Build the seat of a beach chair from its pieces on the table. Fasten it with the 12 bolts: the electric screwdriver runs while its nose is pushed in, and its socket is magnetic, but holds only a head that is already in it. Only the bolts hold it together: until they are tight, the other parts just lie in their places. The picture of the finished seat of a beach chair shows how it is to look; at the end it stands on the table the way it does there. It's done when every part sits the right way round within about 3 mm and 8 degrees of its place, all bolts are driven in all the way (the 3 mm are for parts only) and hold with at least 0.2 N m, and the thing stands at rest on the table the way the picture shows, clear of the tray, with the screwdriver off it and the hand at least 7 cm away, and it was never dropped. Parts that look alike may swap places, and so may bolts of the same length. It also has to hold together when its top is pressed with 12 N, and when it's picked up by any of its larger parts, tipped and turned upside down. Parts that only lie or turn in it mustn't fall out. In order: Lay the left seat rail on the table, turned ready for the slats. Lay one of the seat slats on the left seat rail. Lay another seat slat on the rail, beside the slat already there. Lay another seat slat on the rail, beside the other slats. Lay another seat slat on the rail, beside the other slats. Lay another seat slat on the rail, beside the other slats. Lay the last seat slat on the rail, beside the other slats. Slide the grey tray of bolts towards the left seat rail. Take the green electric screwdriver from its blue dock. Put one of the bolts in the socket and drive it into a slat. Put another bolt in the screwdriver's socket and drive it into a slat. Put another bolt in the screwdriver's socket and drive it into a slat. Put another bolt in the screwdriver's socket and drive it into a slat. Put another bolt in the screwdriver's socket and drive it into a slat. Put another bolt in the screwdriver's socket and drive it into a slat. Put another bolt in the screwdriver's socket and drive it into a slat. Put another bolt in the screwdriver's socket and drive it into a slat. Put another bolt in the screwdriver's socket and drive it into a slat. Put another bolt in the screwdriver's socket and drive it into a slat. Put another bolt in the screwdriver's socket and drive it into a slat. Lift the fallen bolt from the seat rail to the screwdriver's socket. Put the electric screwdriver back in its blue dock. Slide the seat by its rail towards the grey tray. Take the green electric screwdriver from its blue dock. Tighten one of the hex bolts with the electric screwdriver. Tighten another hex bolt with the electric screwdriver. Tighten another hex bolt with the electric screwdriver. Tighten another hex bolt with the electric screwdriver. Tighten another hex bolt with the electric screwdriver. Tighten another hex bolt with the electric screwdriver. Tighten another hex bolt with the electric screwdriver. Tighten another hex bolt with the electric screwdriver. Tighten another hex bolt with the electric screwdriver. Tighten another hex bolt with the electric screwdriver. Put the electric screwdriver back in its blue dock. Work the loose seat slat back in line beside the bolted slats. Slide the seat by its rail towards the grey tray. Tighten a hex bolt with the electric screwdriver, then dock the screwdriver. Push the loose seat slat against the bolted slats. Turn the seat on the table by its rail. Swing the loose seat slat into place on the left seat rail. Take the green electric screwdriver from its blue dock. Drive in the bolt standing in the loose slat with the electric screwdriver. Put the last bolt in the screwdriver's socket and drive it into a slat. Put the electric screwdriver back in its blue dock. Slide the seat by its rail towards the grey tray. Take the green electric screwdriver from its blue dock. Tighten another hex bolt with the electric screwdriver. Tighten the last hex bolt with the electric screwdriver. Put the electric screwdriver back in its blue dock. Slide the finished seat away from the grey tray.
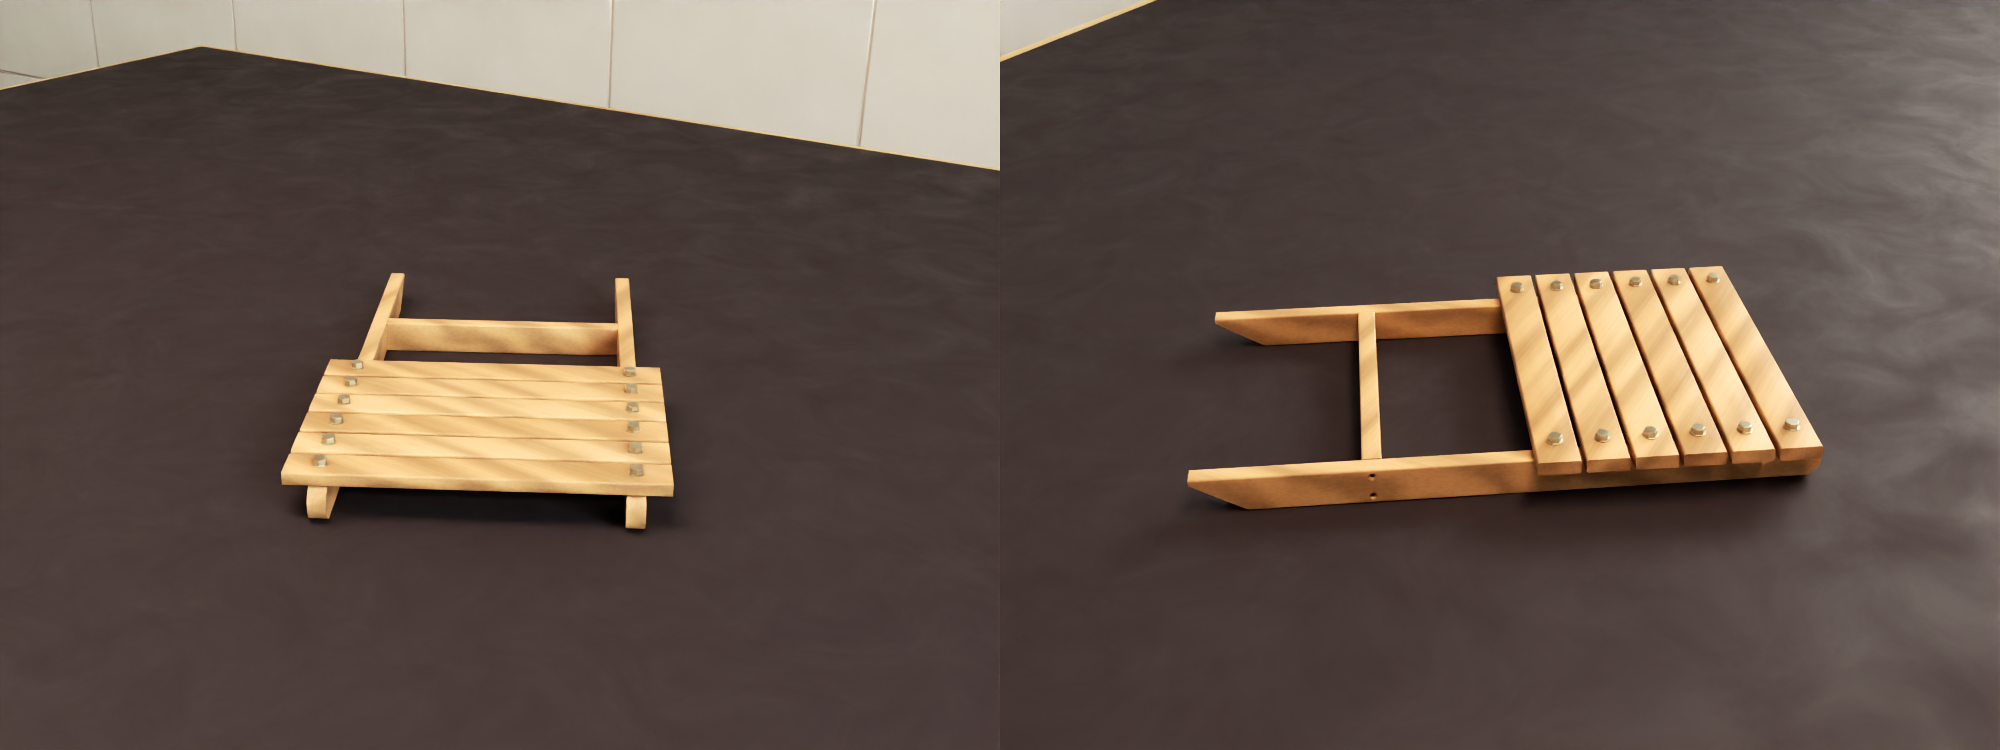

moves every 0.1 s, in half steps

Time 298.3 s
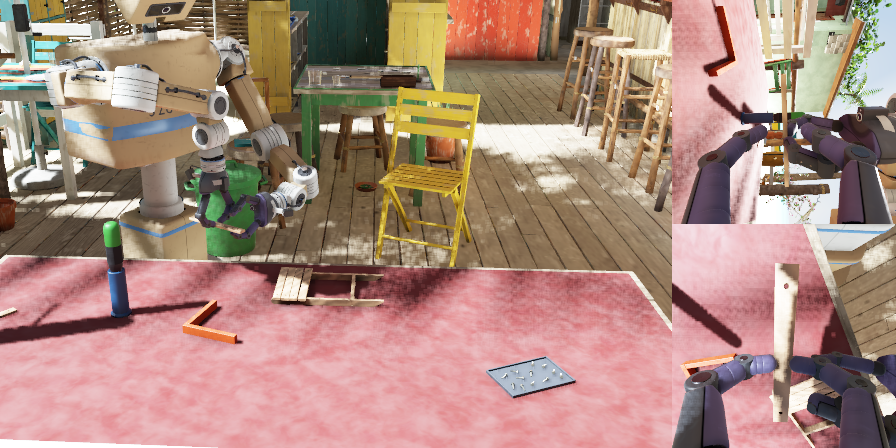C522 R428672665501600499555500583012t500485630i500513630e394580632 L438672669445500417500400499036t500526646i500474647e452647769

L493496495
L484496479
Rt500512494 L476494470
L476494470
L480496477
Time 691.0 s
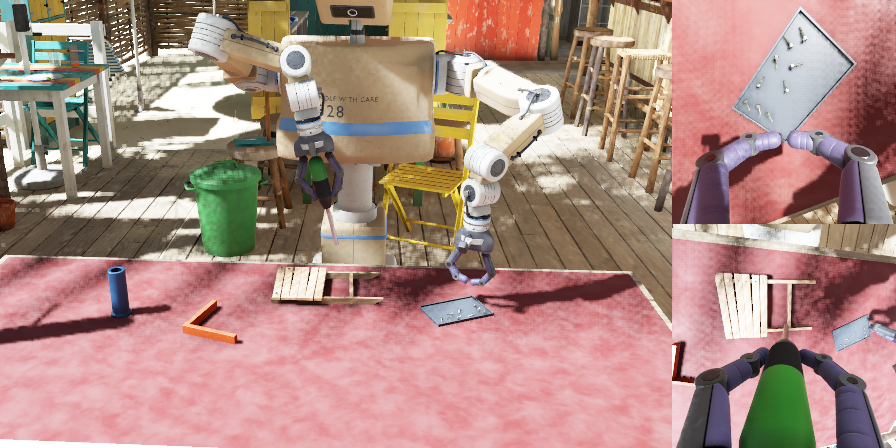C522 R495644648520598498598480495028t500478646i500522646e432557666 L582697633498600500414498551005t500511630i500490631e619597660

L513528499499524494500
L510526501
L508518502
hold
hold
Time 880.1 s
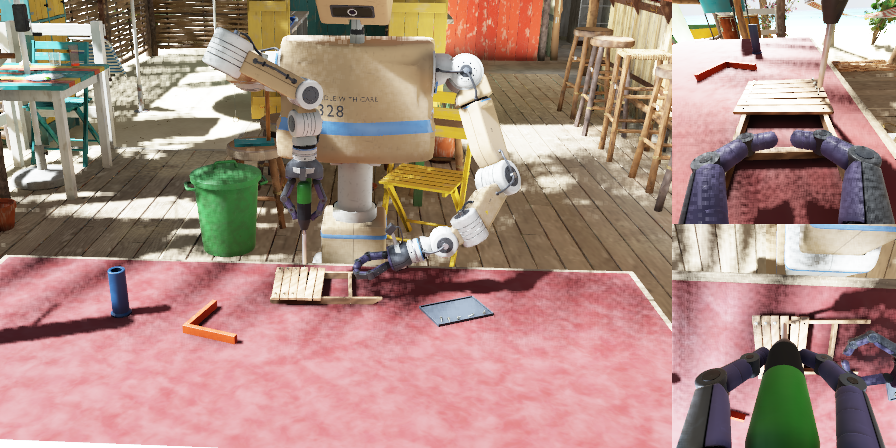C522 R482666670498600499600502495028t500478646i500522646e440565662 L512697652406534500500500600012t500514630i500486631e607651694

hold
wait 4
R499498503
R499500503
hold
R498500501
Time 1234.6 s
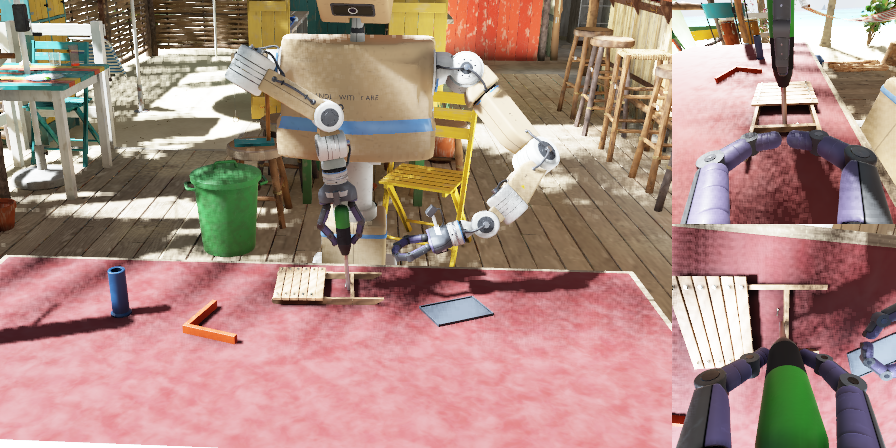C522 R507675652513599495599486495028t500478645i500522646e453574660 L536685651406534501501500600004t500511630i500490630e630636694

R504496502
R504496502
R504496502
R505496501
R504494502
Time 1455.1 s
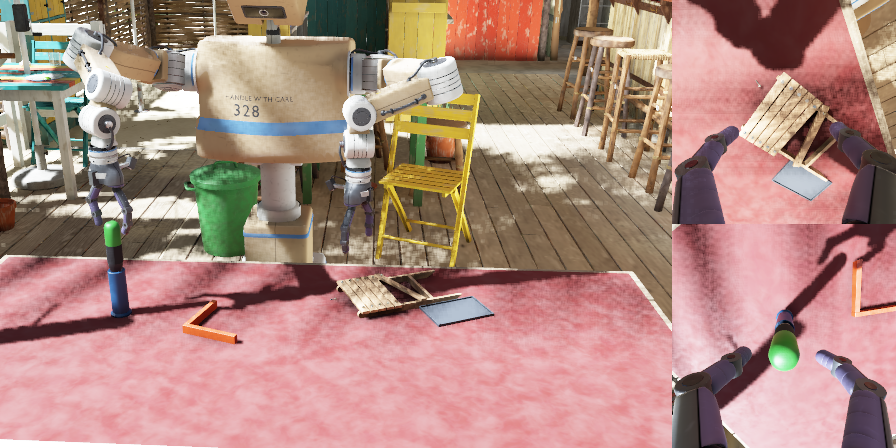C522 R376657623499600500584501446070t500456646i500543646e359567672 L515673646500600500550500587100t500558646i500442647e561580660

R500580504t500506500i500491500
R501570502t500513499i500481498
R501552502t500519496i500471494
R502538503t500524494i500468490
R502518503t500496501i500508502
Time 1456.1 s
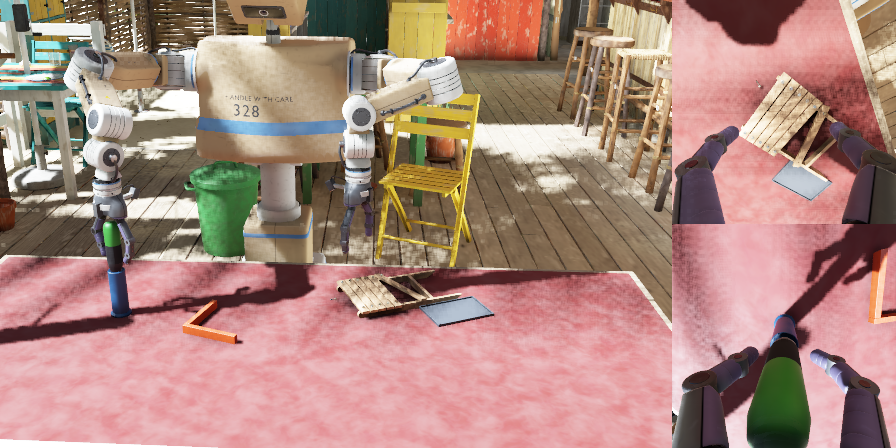C522 R376672623500600500584500446056t500464646i500536647e359577669 L515673646500600500550500587100t500558646i500442647e561580660

R499498503i500498499
R497502499t500508499i500490498
R495506499t500514498i500482496
R497508499t500520495i500472492
R498508501t500517495i500477493
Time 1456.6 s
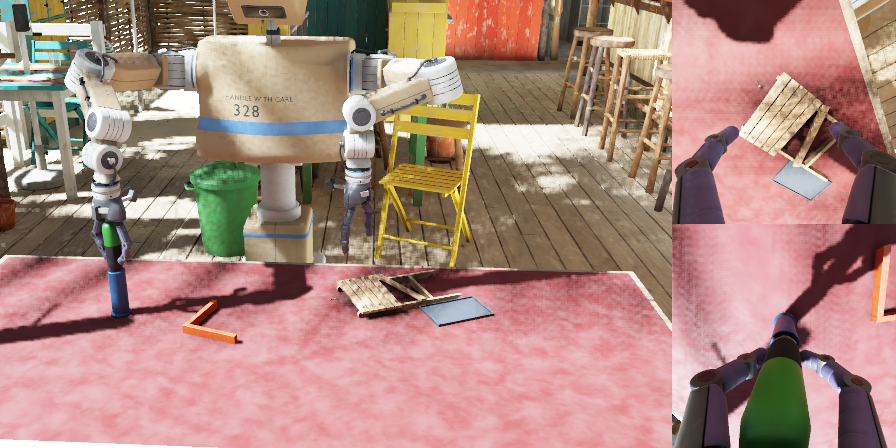C522 R376674622500600500584500446030t500476644i500523644e359578668 L515673646500600500550500587100t500558646i500442647e561580660

R499506503t500494502i500507503
R498506504t500493502i500508503
Rt500492503i500509504
R499500503t500496501i500505501
Rt500500501i500501500
Rt500502499i500498499
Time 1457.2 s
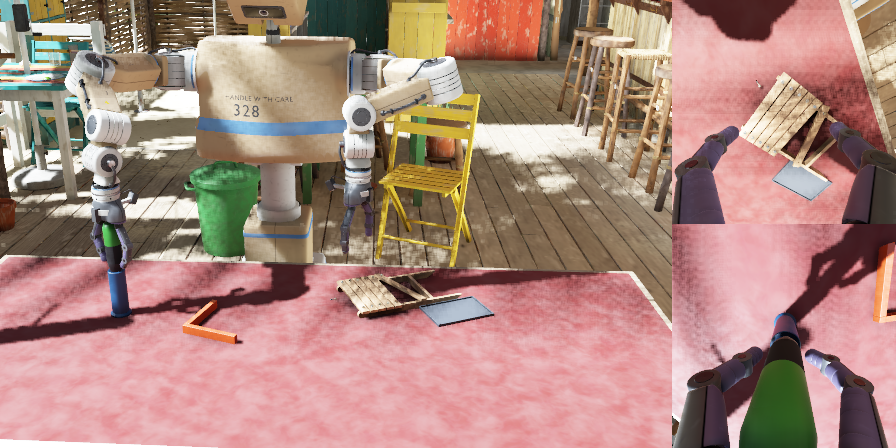C522 R375675622500600500584500446045t500469647i500531647e360579668 L515673646500600500550500587100t500558646i500442647e561580660

hold
hold
R501500502
hold
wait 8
R500496504
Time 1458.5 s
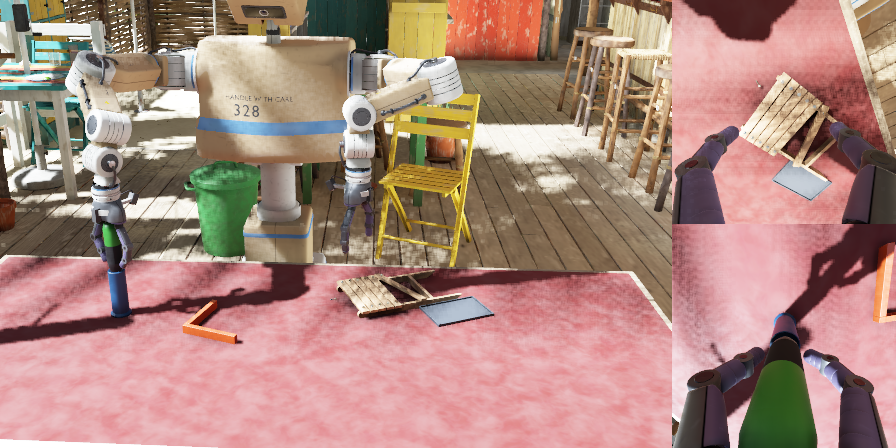C522 R375675622500600500584500446042t500471646i500529647e360580668 L515673646500600500550500587100t500558646i500442647e561580660

R503496505
R503498505
R502500503
hold
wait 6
R500496504
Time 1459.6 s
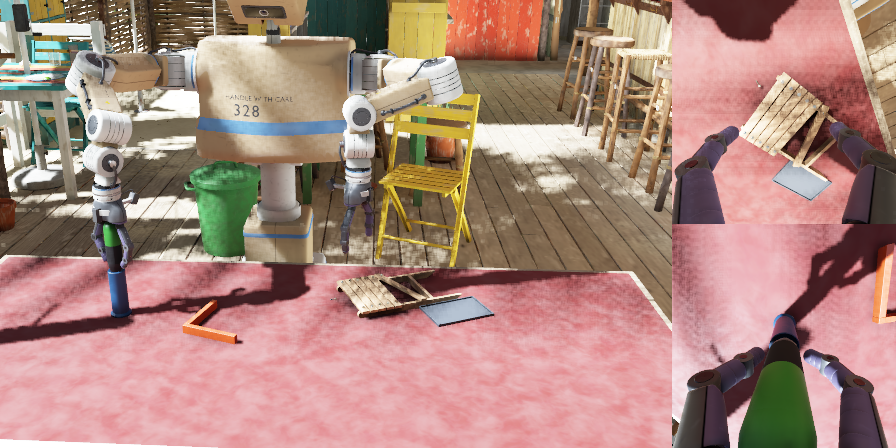C522 R376675622500600500584500446042t500471646i500529647e360580668 L515673646500600500550500587100t500558646i500442647e561580660

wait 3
R500498504
hold
hold
R501498502
hold
hold
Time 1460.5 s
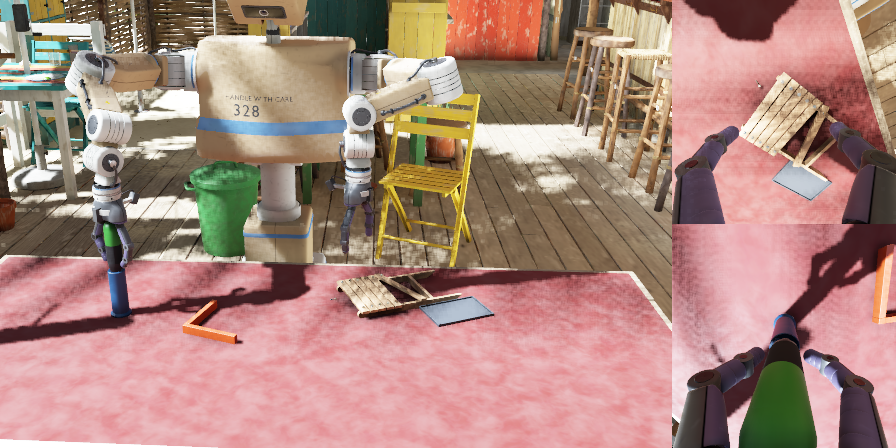C522 R376675623500600500584500446042t500471646i500529647e359579668 L515673646500600500550500587100t500558646i500442647e561580660

hold
Rt500501500i500499500
R500500504t500502500i500496499
R500502504t500506499i500491498
Rt500513496i500480494
Rt500522492i500469487
Rt500525490i500463482
hold
Rt500526489i500463481
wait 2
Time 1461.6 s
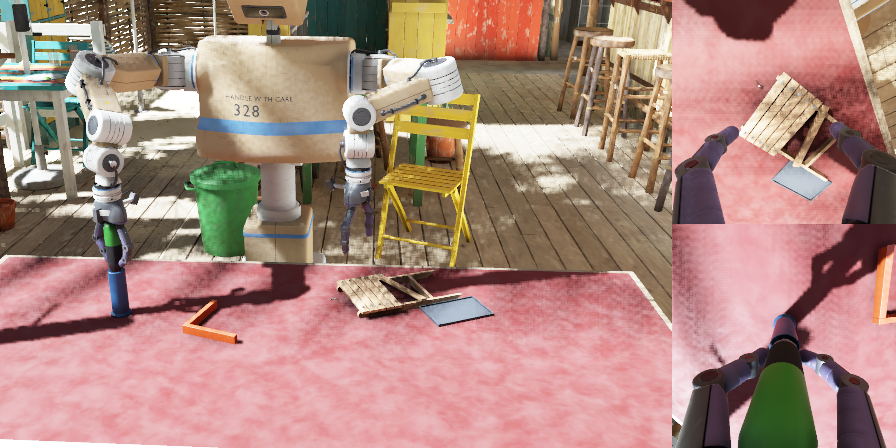C522 R376675623500600500584500446029t500477645i500522645e359580668 L515673646500600500550500587100t500558646i500442647e561580660

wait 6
R499492503
R499470505
R500440504
R501414502
R501404502
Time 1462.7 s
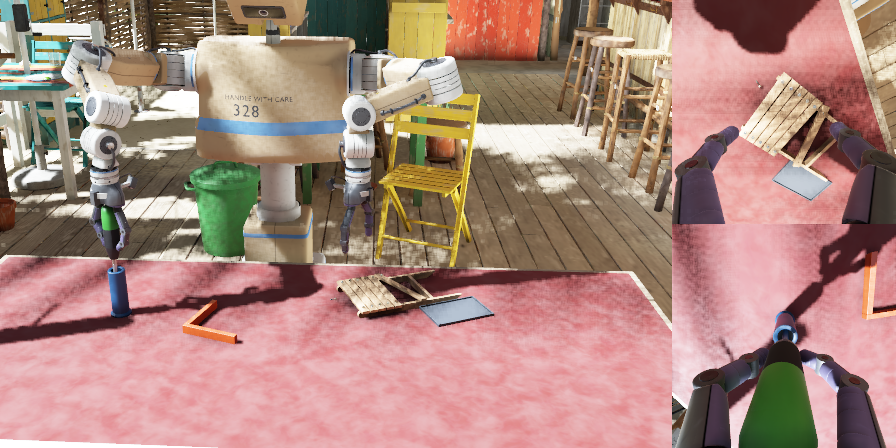C522 R376663623500600500584500446029t500477645i500522645e358574670 L515673646500600500550500587100t500558646i500442647e561580660

R502404503
R502412503
R503422501
R502432499
R501450502
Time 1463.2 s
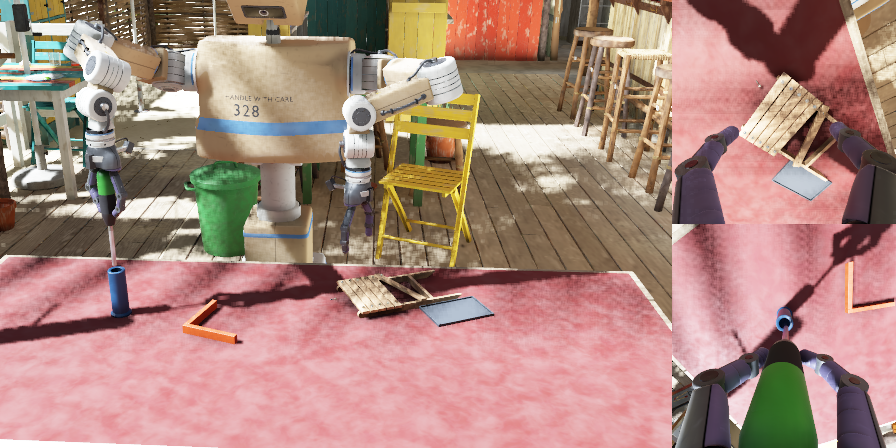C522 R376643622500600500584500445029t500477645i500522645e359563673 L515673646500600500550500587100t500558646i500442647e561580660

R502464503
hold
hold
R499496503
hold
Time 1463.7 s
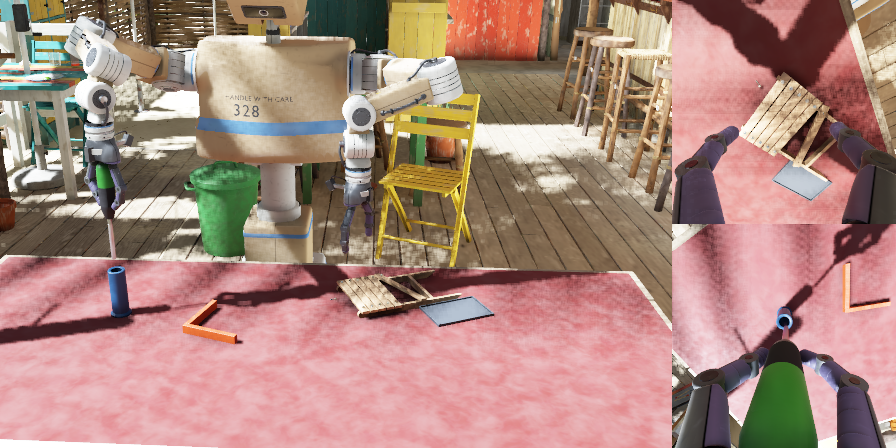C522 R376641622500600500584500446029t500477645i500522645e361560673 L515673646500600500550500587100t500558646i500442647e561580660

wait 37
Rt500525490
hold
hold
Rt500525489
hold
hold
hold
R504494507
R512492525500496500500e496486509
R523492547500490500500e484474521
R534492571501484502500
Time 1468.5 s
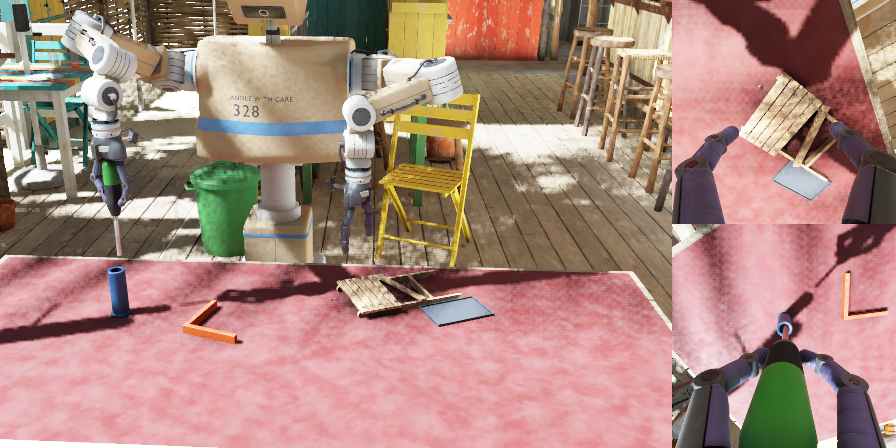C522 R379640628499600500586501449029t500477645i500522645e358558676 L515673646500600500550500587100t500558646i500442647e561580660

R544492588503478501500
R551492595504472500500e481484523
R550490594505470501500e496472521
R550490594505470501500e504470519
R548490590505472501500
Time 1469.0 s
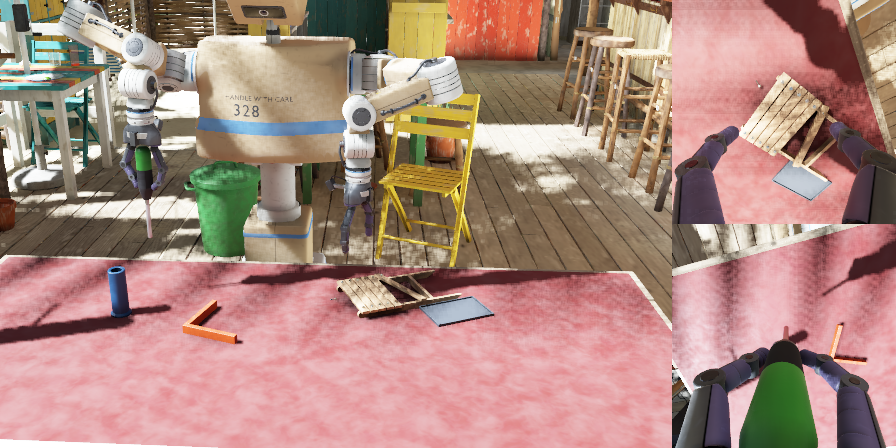C522 R391639652497600501596503472028t500477645i500522645e354551683 L515673646500600500550500587100t500558646i500442647e561580660

R542492580504478500500
R534492566504484500500
R525494548504490500500
R520496535503492498500
R511496519
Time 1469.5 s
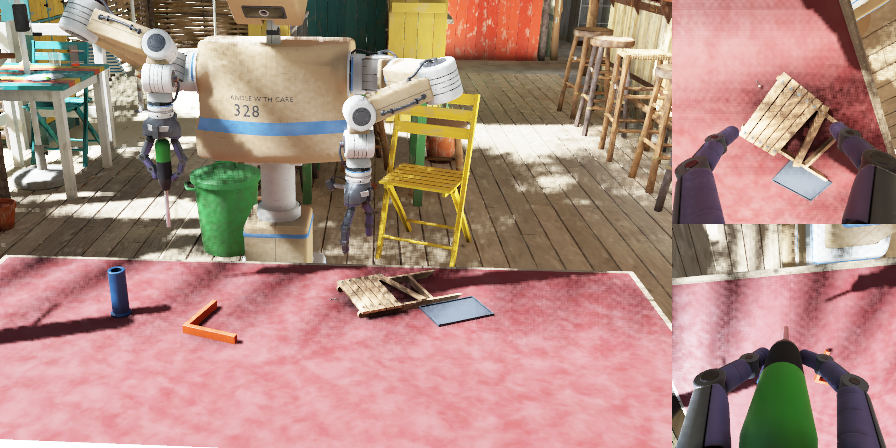C522 R399639665497600503599503484028t500477645i500522645e355549684 L515673646500600500550500587100t500558646i500442647e561580660

R503496510
hold
hold
hold
B500504505
B501513516
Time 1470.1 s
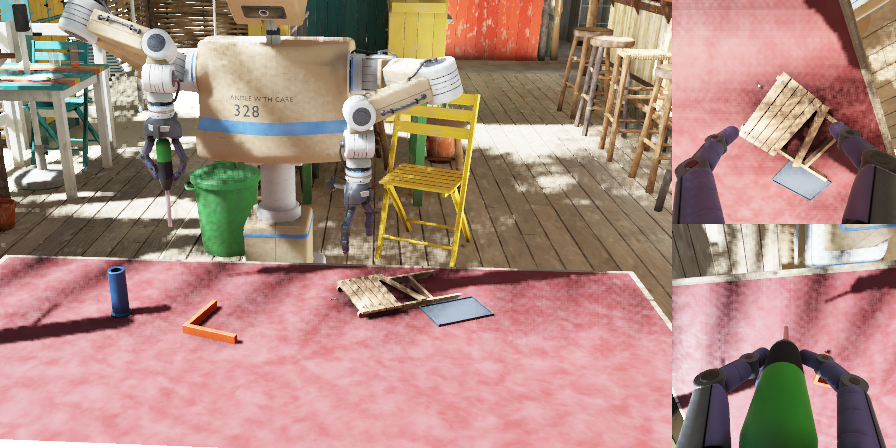C522 R399639665498600504599503485028t500477645i500522645e355549683 L515673646500600500549500587100t500558646i500442647e562580661

B502525530
B502537544
B502547557
B502555566
B502561573
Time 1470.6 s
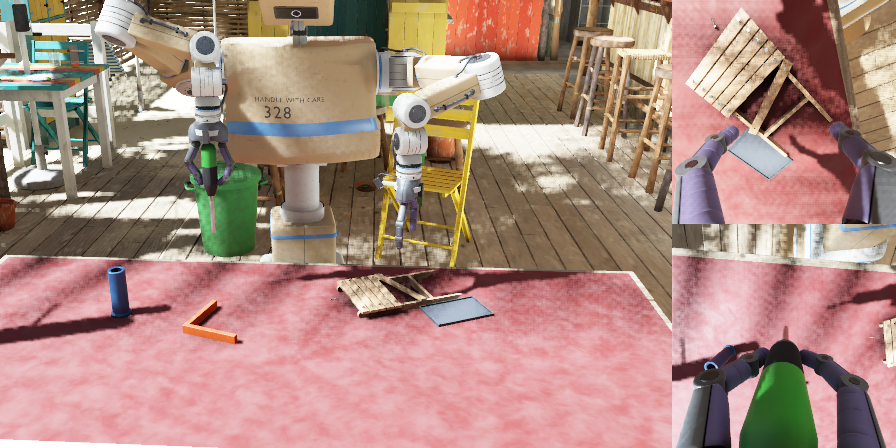C522 R433639654497600503600503501028t500477645i500522645e386549665 L550673656500600500534500594100t500558646i500442647e594580678

B501563575
B501564576
B501561573
B502556567
B502548558
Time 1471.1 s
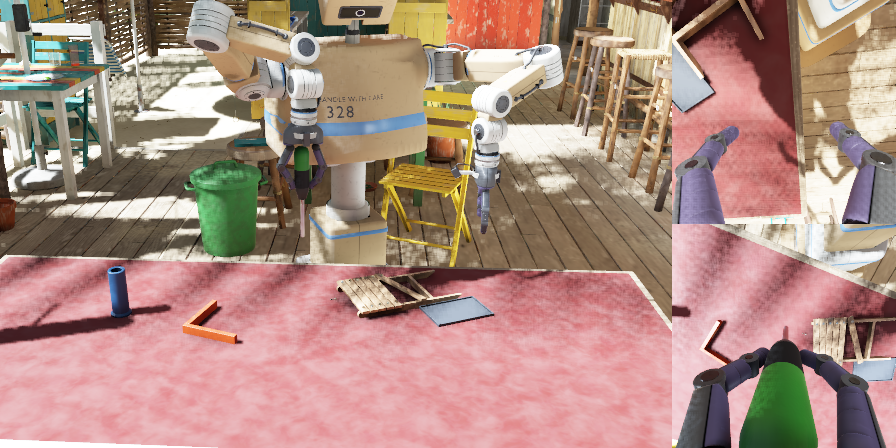C522 R487639649496600502596503527028t500477645i500522645e438549648 L600673682500600500509500600100t500558646i500442647e635580713

L496496500500500500500 B502538545
L493496500 B501526532
B501514517
hold
hold
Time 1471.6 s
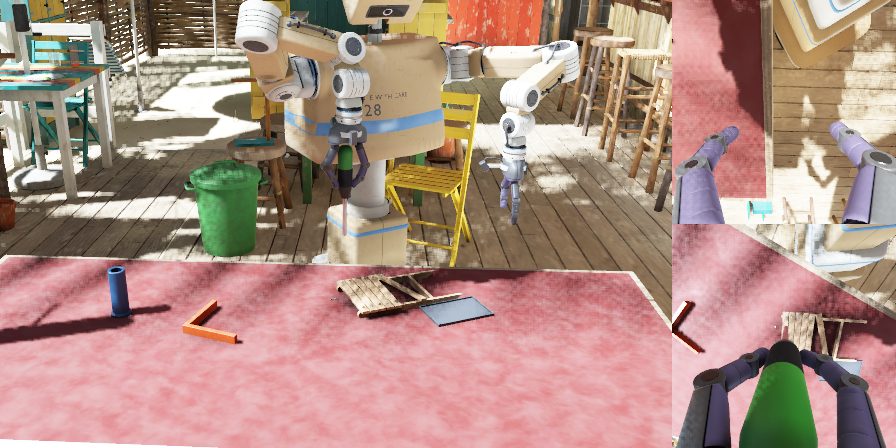C522 R507639651496600502593503537028t500477645i500522645e458550644 L616673695500600499498501600100t500558646i500442647e648580730

hold
hold
hold
hold
hold
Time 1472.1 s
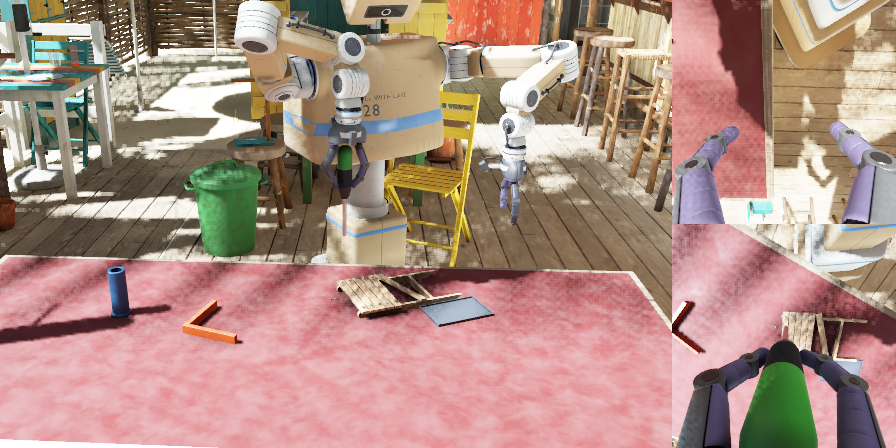C522 R507639651496600502593503537028t500477645i500522645e459549644 L616673694500600500499500600100t500558646i500442647e649580730

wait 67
Ri500463482
hold
hold
Ri500463481
hold
hold
hold
hold
hold
hold
hold
hold
hold
hold
hold
hold
hold
hold
hold
hold
hold
hold
hold
hold
hold
hold
R499502503
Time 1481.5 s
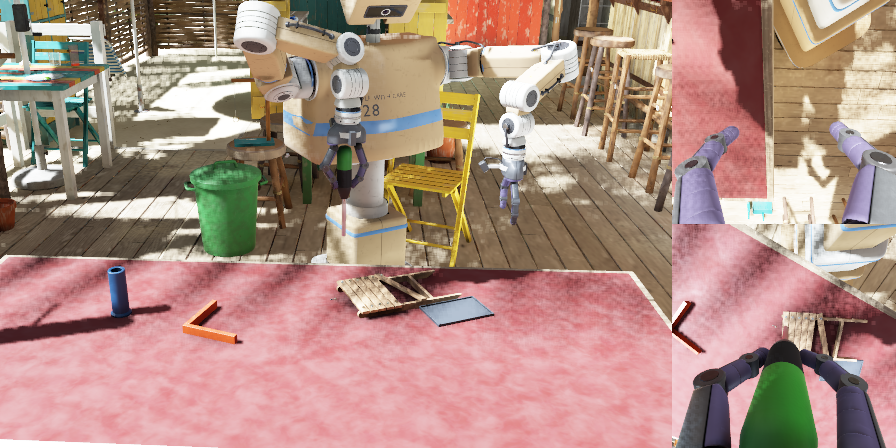C522 R507639651496600502593503537028t500477645i500522646e459549644 L616673694500600500499500600100t500558646i500442647e648580730

R499524503
R498550504
R495576507500502500500
R494588510
R495582507
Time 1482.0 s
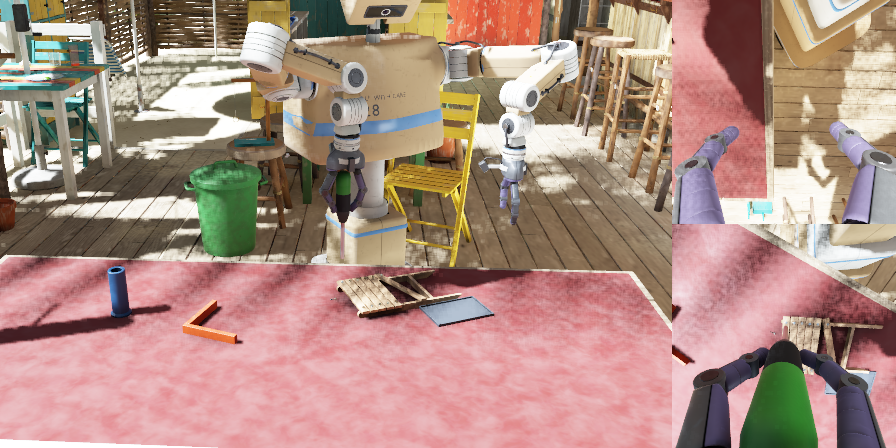C522 R506656652495600502593504536028t500477645i500522646e463559639 L616673694500600500499500600100t500558646i500442647e648580730

R496566505e519544482
R496548505
R499534505
R499516503
hold
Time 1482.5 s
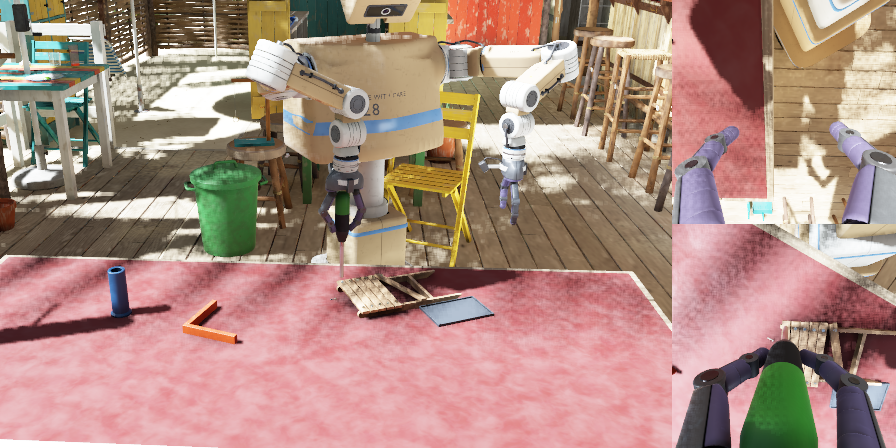C522 R506667652496600502593503536028t500477645i500522646e467568636 L616673694500600500499500600100t500558646i500442647e648580730

hold
hold
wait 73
R498500501
R500504500
R500504500
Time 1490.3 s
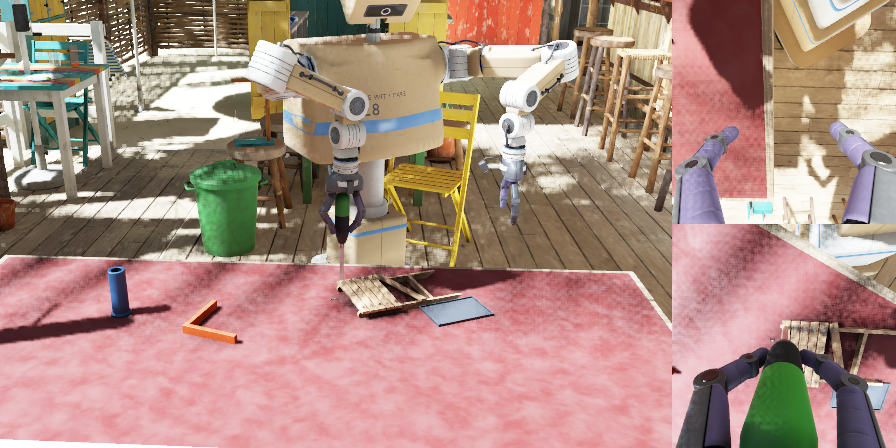C522 R506668652496600502593503536028t500477645i500522646e467568636 L616673694500600500499500600100t500558646i500442647e648580730

R500500500
hold
R499500503
R499502503
R501502502
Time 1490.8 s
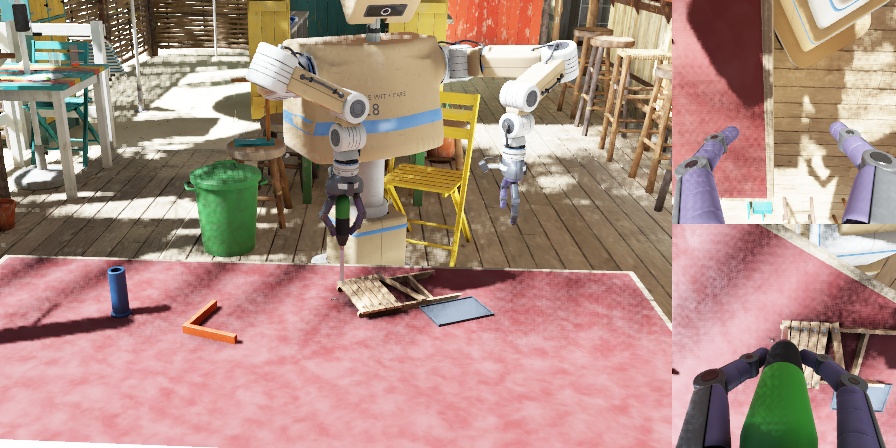C522 R506669652496600502593503536028t500477645i500522646e467569635 L616673694500600500499500600100t500558646i500442647e648580730

R501502502
R498504501
R497506502
R498510501
R498508501
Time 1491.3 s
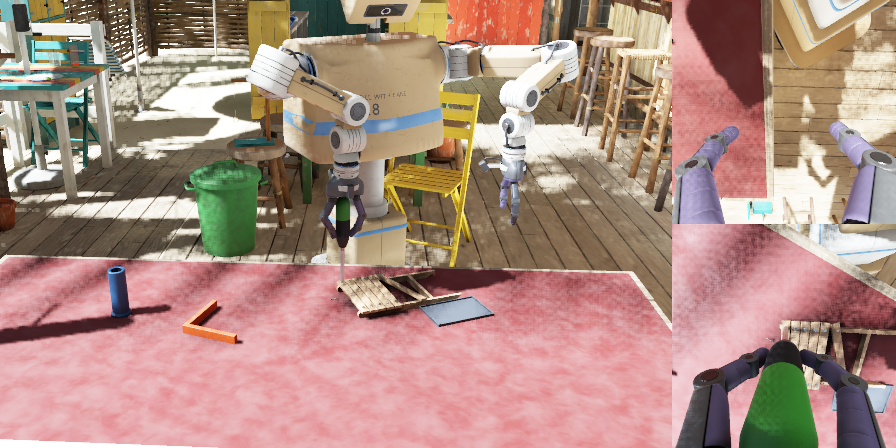C522 R506671652496600502593503536028t500477645i500522645e467570635 L616673694500600500499500600100t500558646i500442647e648580730

hold
hold
hold
hold
R499502503
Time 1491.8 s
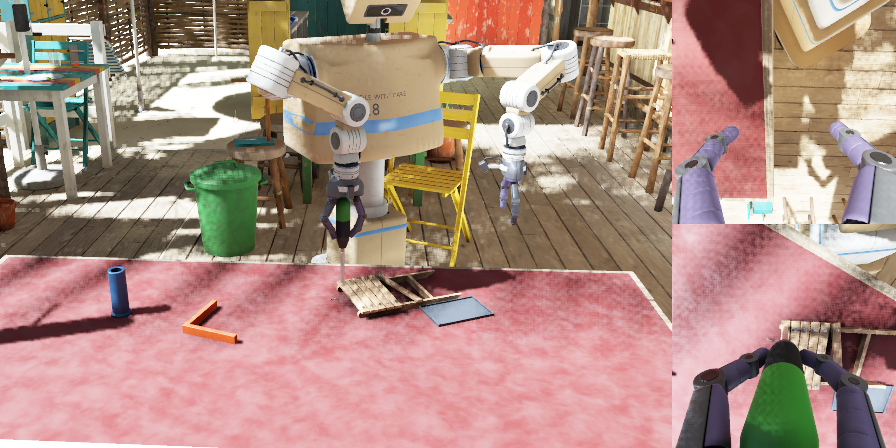C522 R506671652496600502593503536028t500477645i500522645e467571635 L616673694500600500499500600100t500558646i500442647e648580730

hold
R498502504
hold
R498504504
hold
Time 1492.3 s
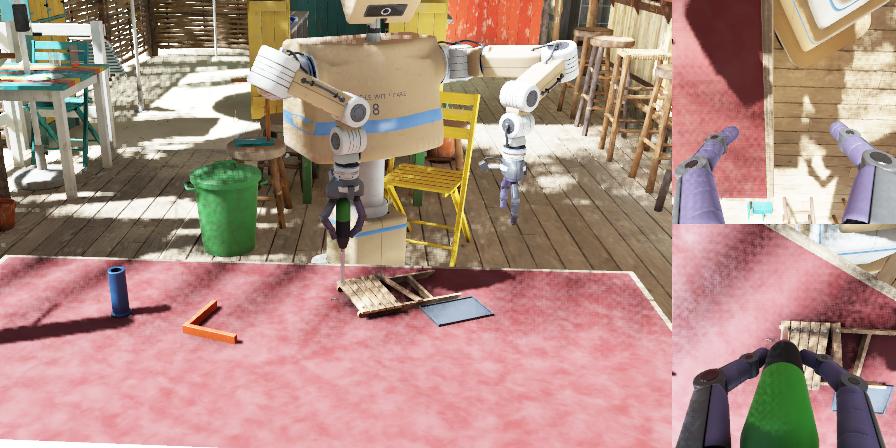C522 R506671652496600502593503536028t500477645i500522645e468571635 L616673694500600500499500600100t500558646i500442647e648580730

hold
hold
hold
hold
hold
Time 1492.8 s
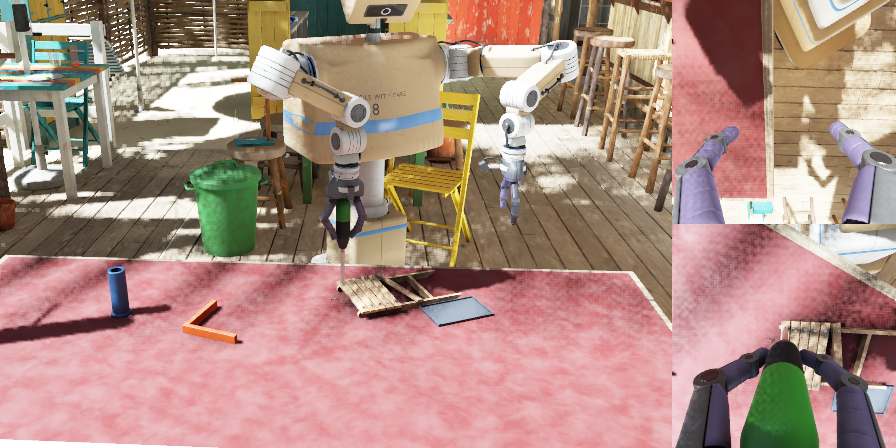C522 R506671652496600502593503536028t500477645i500522645e468571635 L616673694500600500499500600100t500558646i500442647e648580730

hold
hold
hold
hold
hold
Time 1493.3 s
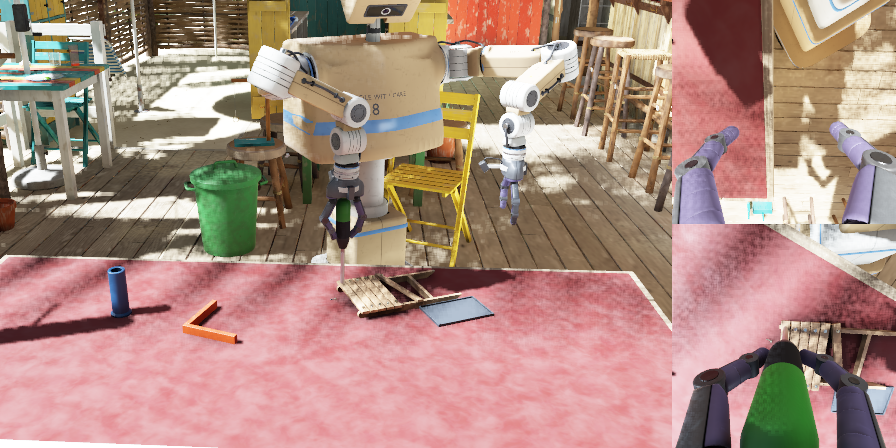C522 R506671652496600502593503536028t500477645i500522645e468571635 L616673694500600500499500600100t500558646i500442647e648580730

hold
hold
hold
hold
hold
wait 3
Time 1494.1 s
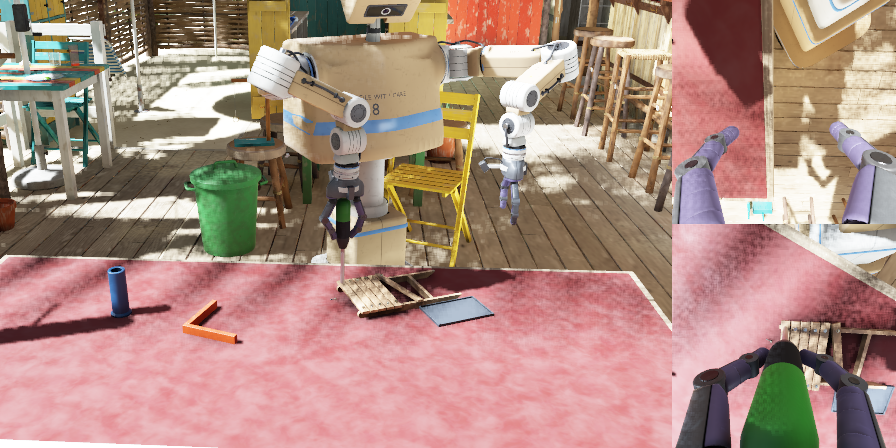C522 R506671652496600502593503536028t500477645i500522645e468571635 L616673694500600500499500600100t500558646i500442647e648580730

hold
hold
hold
hold
hold
hold
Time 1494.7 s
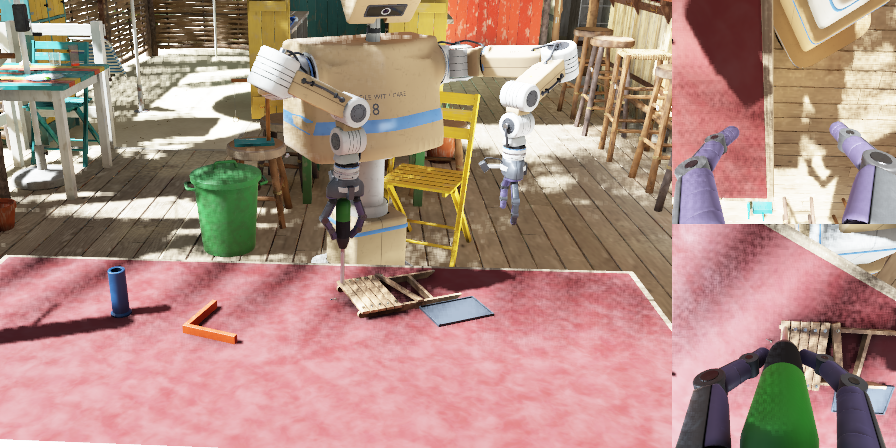C522 R506671652496600502593503536028t500477645i500522645e468571635 L616673694500600500499500600100t500558646i500442647e648580730

hold
hold
hold
hold
hold
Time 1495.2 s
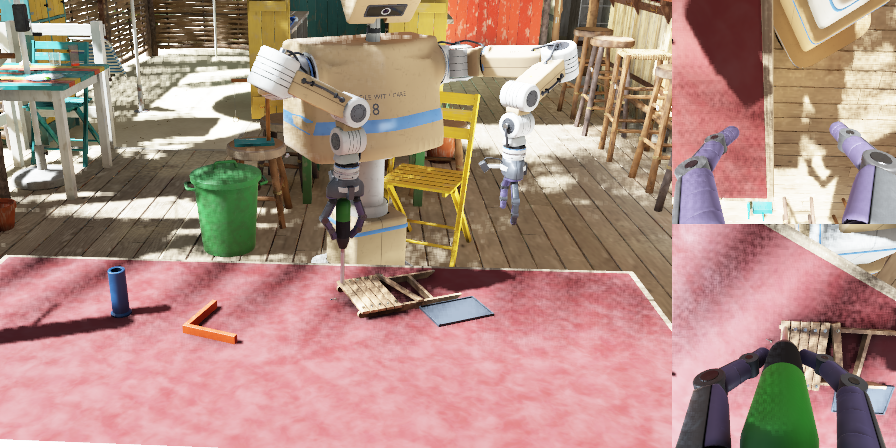C522 R506671652496600502593503536028t500477645i500522645e468571635 L616673694500600500499500600100t500558646i500442647e648580730

hold
hold
hold
hold
hold
hold
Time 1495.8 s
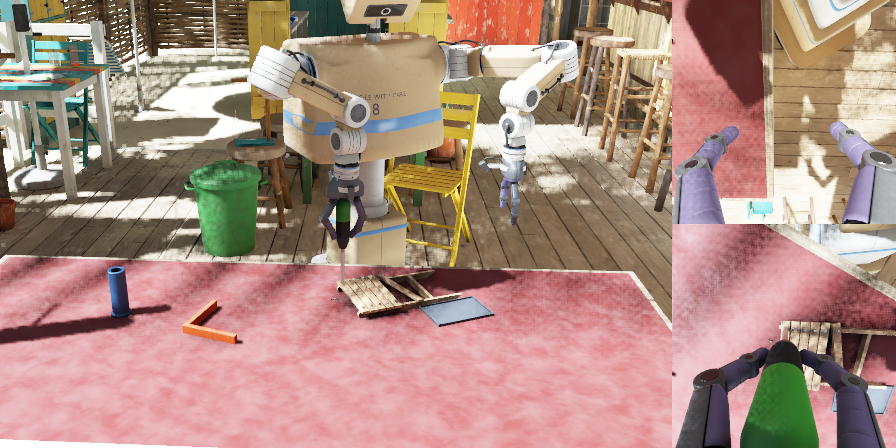C522 R506671652496600502593503536028t500477645i500522645e468571635 L616673694500600500499500600100t500558646i500442647e648580730

hold
hold
hold
hold
hold
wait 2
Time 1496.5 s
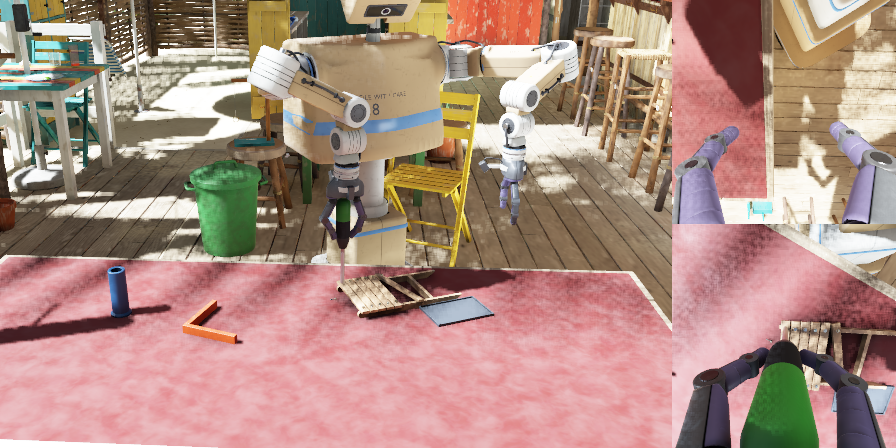C522 R506671652496600502593503536028t500477645i500522645e468571635 L616673694500600500499500600100t500558646i500442647e648580730

hold
hold
hold
hold
hold
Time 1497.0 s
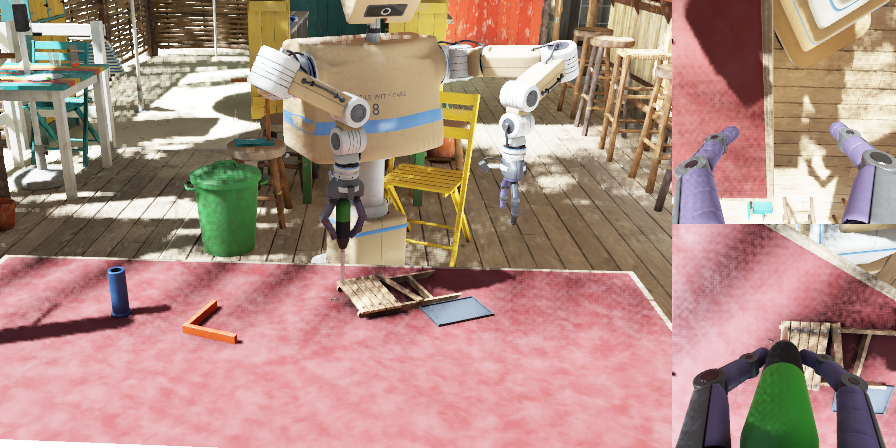C522 R506671652496600502593503536028t500477645i500522645e468571635 L616673694500600500499500600100t500558646i500442647e648580730

hold
hold
hold
hold
hold
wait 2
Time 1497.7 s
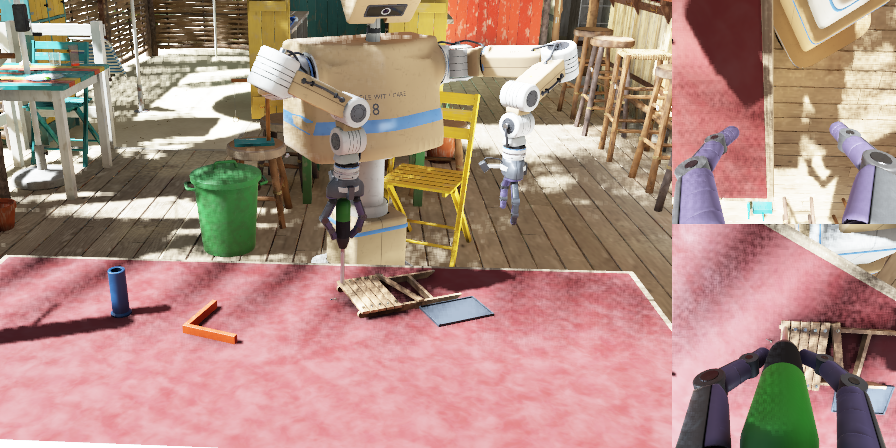C522 R506671652496600502593503536028t500477645i500522645e468571635 L616673694500600500499500600100t500558646i500442647e648580730

hold
hold
hold
hold
hold
hold
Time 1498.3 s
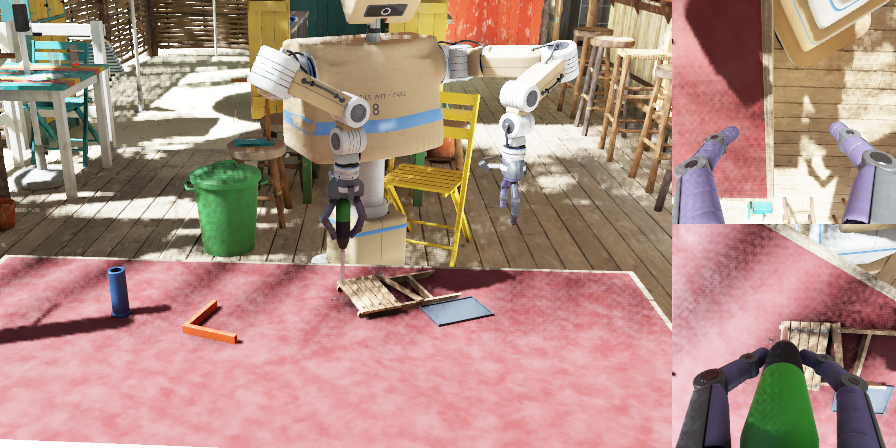C522 R506671652496600502593503536028t500477645i500522645e468571635 L616673694500600500499500600100t500558646i500442647e648580730

hold
hold
hold
hold
hold
hold
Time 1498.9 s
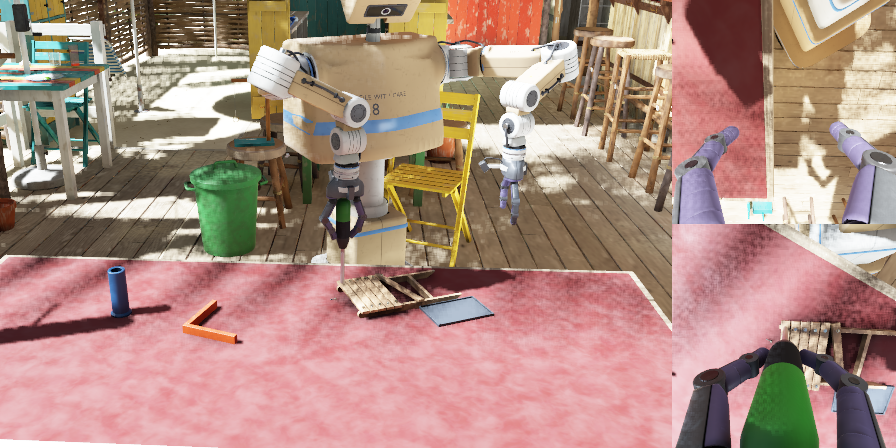C522 R506671652496600502593503536028t500477645i500522645e468571635 L616673694500600500499500600100t500558646i500442647e648580730

hold
hold
hold
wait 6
R497500502
Rt500523491i500466484
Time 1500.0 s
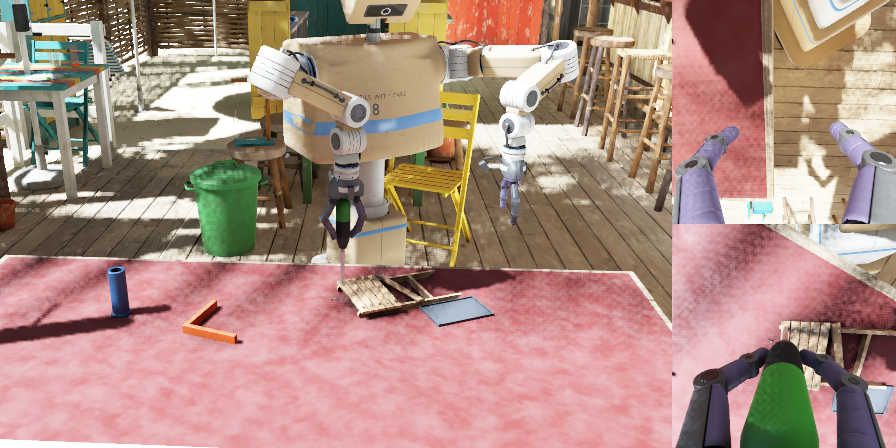C522 R506671652496600502593503536028t500477645i500522645e468571635 L616673694500600500499500600100t500558646i500442647e648580730

R498498501t500511497i500483495
Rt500499500i500500501
Rt500497500i500502500
Ri500502500
hold
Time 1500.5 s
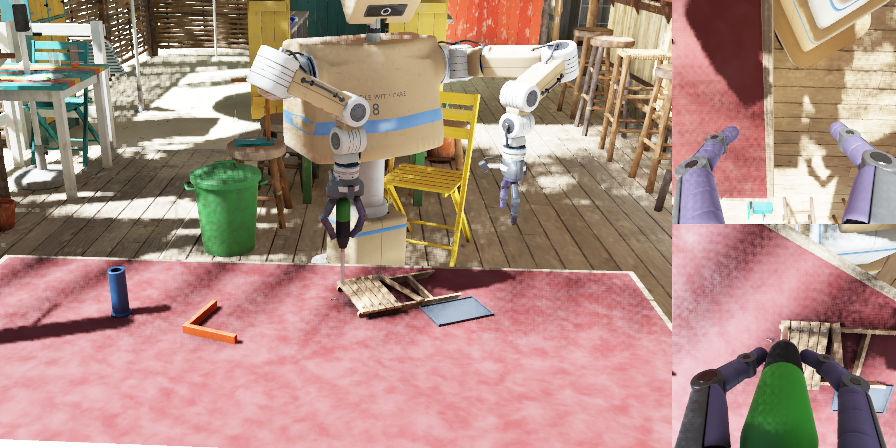C522 R506671652496600502593503536034t500474645i500525646e467571635 L616673694500600500499500600100t500558646i500442647e648580730

Ri500501500
R498500504497500499500
R498500504494500497500
R499500503493500495500
R499500503496500498500
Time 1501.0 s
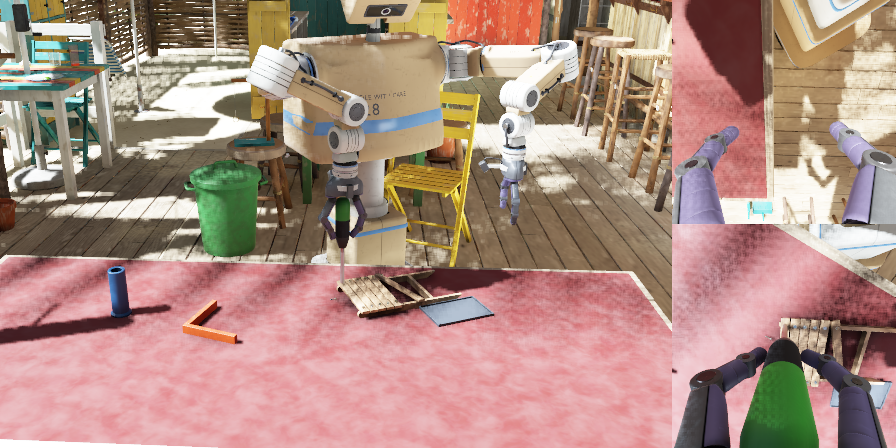C522 R506671652498600498593502536035t500474645i500526646e467571635 L616673694500600500499500600100t500558646i500442647e648580730

hold
hold
hold
hold
hold
hold
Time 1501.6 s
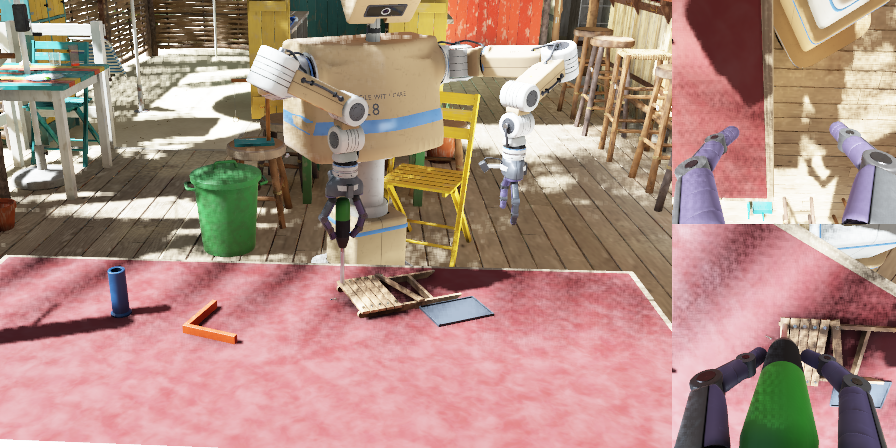C522 R506671652498600498593502536035t500474645i500526646e467571635 L616673694500600500499500600100t500558646i500442647e648580730

hold
hold
hold
hold
hold
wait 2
